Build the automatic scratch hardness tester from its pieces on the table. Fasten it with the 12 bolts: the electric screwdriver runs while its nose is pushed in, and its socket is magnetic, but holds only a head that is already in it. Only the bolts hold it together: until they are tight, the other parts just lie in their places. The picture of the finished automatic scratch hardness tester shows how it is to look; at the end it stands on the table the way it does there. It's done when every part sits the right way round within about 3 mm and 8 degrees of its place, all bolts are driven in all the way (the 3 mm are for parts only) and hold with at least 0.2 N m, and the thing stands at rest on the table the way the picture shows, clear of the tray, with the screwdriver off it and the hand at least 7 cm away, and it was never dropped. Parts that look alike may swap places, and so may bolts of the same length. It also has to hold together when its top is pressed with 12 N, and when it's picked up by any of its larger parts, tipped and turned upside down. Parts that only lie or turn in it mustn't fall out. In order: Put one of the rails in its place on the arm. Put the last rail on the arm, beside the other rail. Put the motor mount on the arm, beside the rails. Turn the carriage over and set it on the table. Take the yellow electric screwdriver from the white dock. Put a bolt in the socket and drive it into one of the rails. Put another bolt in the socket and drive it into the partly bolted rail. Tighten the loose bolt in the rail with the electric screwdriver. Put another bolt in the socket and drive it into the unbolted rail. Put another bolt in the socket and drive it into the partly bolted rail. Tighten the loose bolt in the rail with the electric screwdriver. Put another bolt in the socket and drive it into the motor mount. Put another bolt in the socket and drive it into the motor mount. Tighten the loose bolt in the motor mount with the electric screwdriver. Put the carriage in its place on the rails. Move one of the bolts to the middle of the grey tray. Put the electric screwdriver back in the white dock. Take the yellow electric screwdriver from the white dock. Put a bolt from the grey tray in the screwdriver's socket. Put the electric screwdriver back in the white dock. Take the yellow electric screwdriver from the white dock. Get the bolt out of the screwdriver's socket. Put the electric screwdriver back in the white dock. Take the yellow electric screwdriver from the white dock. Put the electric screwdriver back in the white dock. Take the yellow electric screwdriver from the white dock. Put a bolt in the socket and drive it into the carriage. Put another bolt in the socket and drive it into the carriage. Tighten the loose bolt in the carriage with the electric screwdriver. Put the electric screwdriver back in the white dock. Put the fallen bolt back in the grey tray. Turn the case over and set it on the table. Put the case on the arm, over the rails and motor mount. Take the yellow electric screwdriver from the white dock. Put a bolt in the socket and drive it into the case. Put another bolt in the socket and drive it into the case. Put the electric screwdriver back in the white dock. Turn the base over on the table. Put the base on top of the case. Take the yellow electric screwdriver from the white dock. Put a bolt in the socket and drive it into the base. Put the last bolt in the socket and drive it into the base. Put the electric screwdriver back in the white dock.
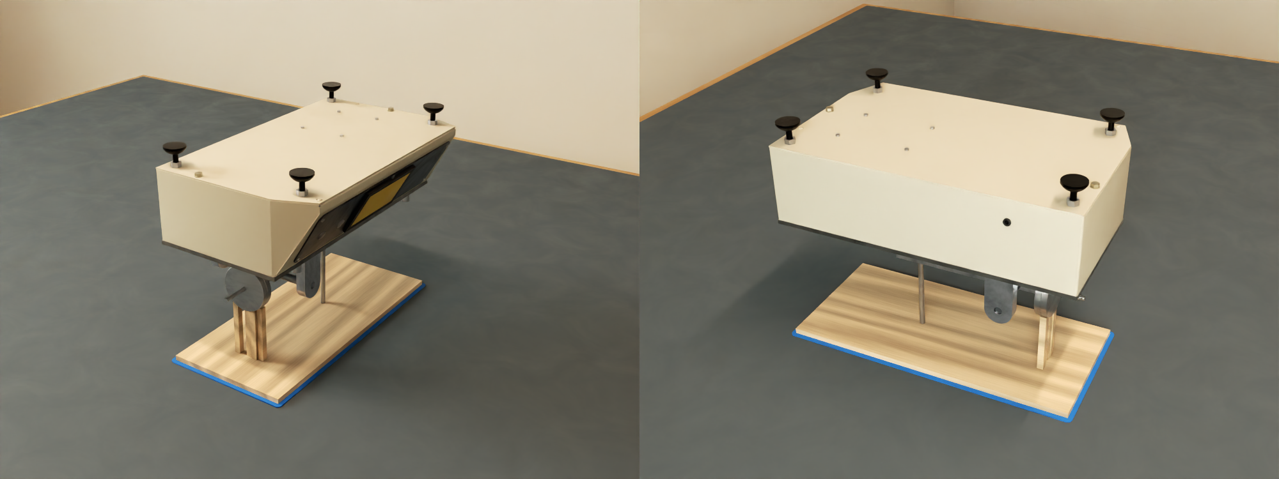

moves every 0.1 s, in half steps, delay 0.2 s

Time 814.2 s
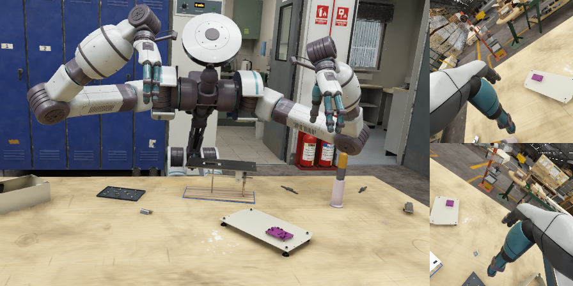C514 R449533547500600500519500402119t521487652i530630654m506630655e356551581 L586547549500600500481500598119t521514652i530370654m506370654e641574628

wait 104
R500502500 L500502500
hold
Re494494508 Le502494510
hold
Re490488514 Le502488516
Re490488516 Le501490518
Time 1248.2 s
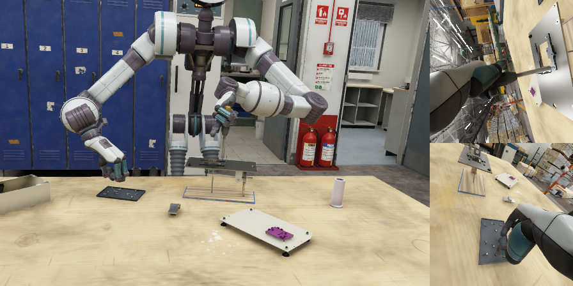C514 R415616572506599511583501445000t524546633i527571635m508554593e353568684 L523561582562542434571507570000t585382598i531457590m507455570e611554683

hold
L502500500500500498500i500499494
L501500504
L498500500500500500500
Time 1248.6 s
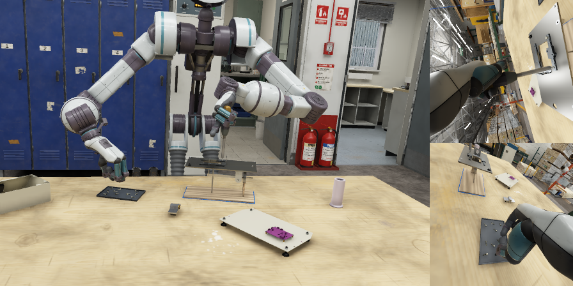C514 R415616572506599511583501445000t524546633i527571635m508554593e353568684 L523561582562542434571507570000t585382598i531457590m507455570e610554682

hold
L502498500
hold
L497498504
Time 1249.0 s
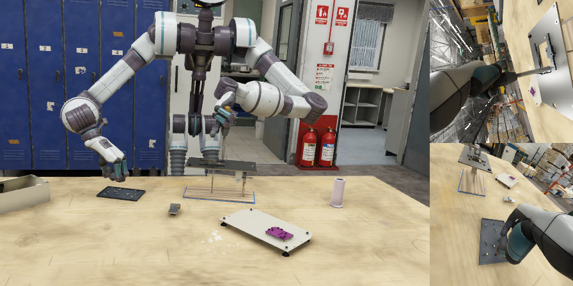C514 R415616572506599511583501445000t524546633i527571635m508554593e353568684 L523561582562542434571506570000t585382598i531457590m507455570e610554682

L496498501
L500500498
hold
L502500502
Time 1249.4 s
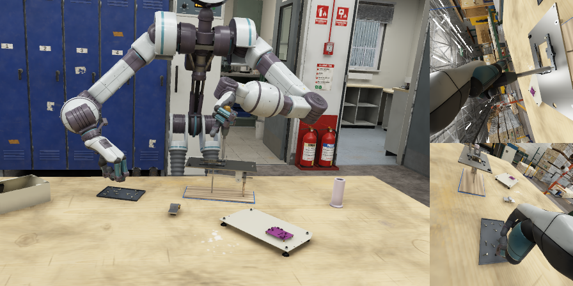C514 R415616572506599511583501445000t524546633i527571635m508554593e353568684 L523561582562542434571506570000t585382598i531457589m507455570e610554683

R500500500
hold
L500498498
L498500498
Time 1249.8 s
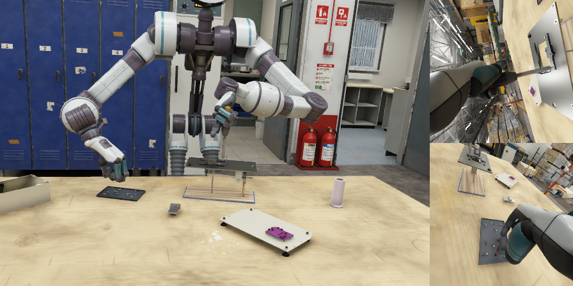C514 R415616572506599511583501445000t524546633i527571635m508554593e353568684 L523561582562542434571506570000t585382598i531457589m507455570e610554683

hold
hold
hold
hold
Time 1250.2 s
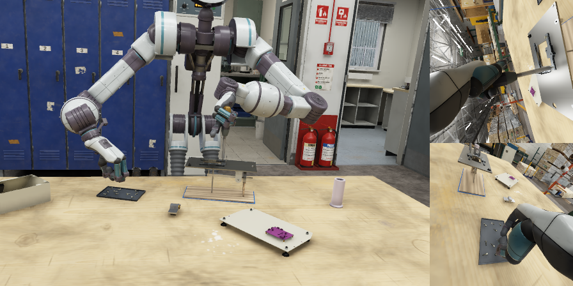C514 R415616572506599511583501445000t524546633i527571635m508554593e353568684 L523561582562542434571506570000t585382598i531457589m507455570e610554683

hold
hold
hold
hold
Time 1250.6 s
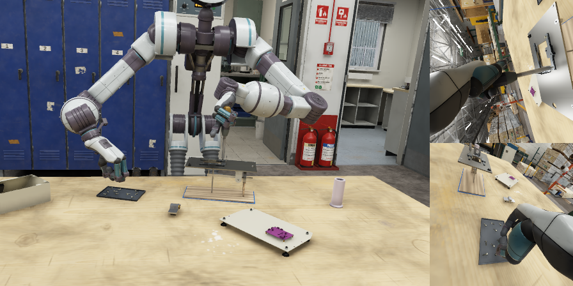C514 R415616572506599511583501445000t524546633i527571635m508554593e353568684 L523561582562542434571506570000t585382598i531457589m507455570e610554683

hold
hold
hold
hold
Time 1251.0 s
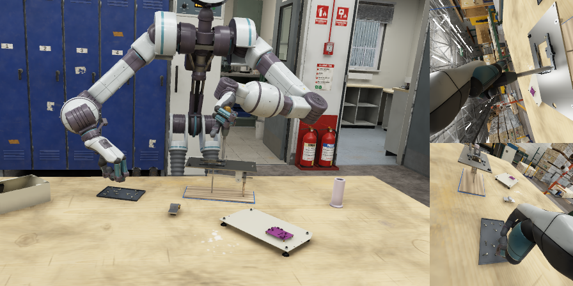C514 R415616572506599511583501445000t524546633i527571635m508554593e353568684 L523561582562542434571506570000t585382598i531457589m507455570e610554683

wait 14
L500500500
hold
L500502500
L500502498
L500504498
L498504500
hold
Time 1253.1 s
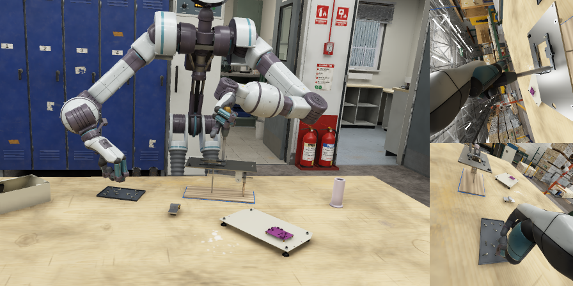C514 R415616572506599511583501445000t524546633i527571635m508554593e353568684 L523562582562542434571506570000t585382598i531457589m507455570e610554683

L500502500
hold
hold
hold
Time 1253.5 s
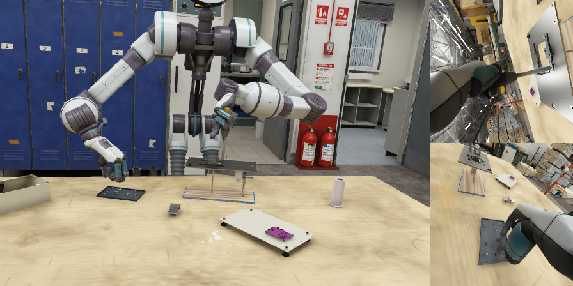C514 R415616572506599511583501445000t524546633i527571635m508554593e353568684 L523562582562542434571506570000t584382598i531457589m507455570e610555683

hold
hold
hold
hold
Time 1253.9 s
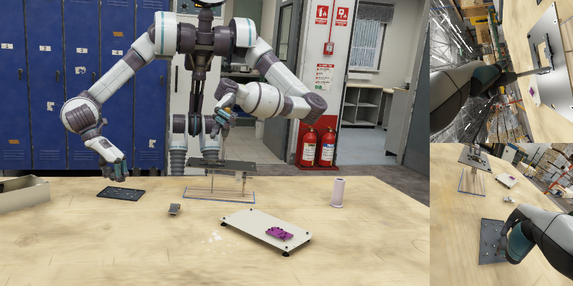C514 R415616572506599511583501445000t524546633i527571635m508554593e353568684 L523562582562542434571506570000t584382598i531457589m507455570e610555683

hold
hold
hold
hold
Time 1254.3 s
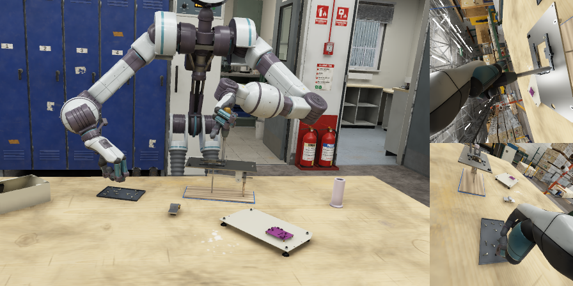C514 R415616572506599511583501445000t524546633i527571635m508554593e353568684 L523562582562542434571506570000t584382598i531457589m507455570e610555683

hold
hold
hold
hold
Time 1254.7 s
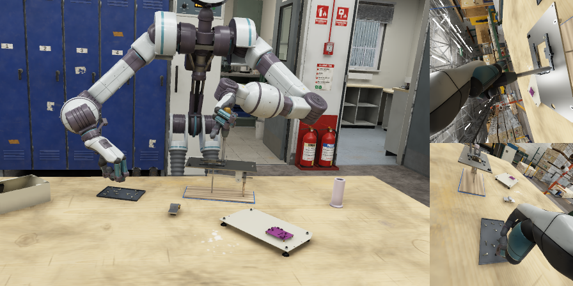C514 R415616572506599511583501445000t524546633i527571635m508554593e353568684 L523562582562542434571506570000t584382598i531457589m507455570e610555683

hold
hold
hold
hold
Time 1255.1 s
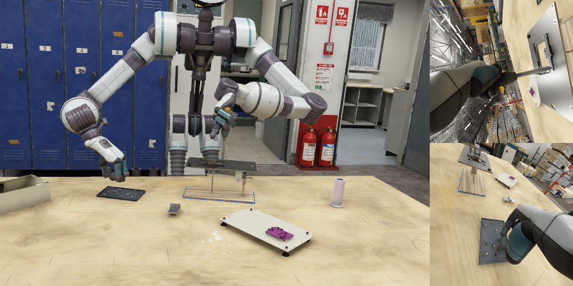C514 R415616572506599511583501445000t524546633i527571635m508554593e353568684 L523562582562542434571506570000t584382598i531457589m507455570e610555683

hold
hold
hold
hold
